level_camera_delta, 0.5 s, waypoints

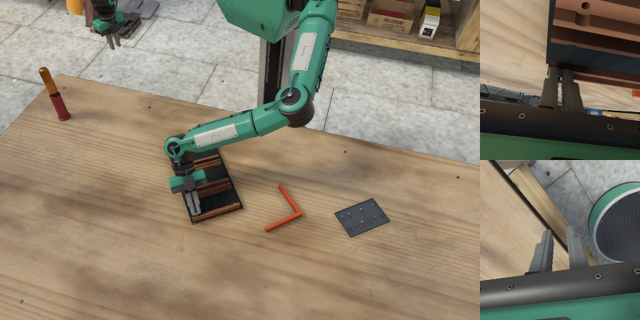R -495 962 1390, 0 100 0, 68 0 74, 18. L -134 1081 688, 24 72 -65, 94 0 35, 6. Base. Camera 1122, 0 77 64, 100 0 0

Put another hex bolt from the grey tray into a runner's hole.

R500500500500500500500 L500506500500500500498
